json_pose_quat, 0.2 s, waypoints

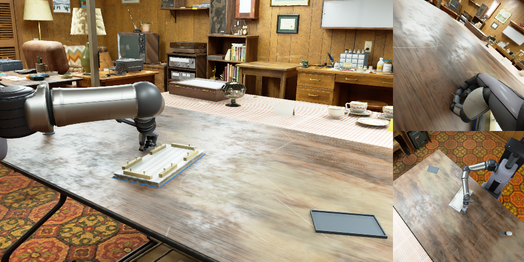R 597 -132 -3, -3 24 -97, 100 10 -1, 0, tips 15 33 90, 16 44 92, 5 37 59, -8 34 53. Base. Camera -470 -853 438, 87 42 -27, 44 -90 1
{"arm": {"position": [0.597, -0.132, -0.003], "rotation": [0.091, -0.667, -0.735, -0.078], "gripper": 0.000, "thumb": [0.015, 0.033, 0.090], "index": [0.016, 0.044, 0.092], "middle": [0.005, 0.037, 0.059], "ring": [-0.008, 0.034, 0.053]}, "base": [0.000, 0.000, 0.000]}

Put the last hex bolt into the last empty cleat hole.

{"arm": {"position": [0.601, -0.141, 0.027], "rotation": [0.048, -0.671, -0.739, -0.036], "thumb": [0.015, 0.034, 0.090], "middle": [0.005, 0.037, 0.060], "ring": [-0.008, 0.034, 0.054]}}
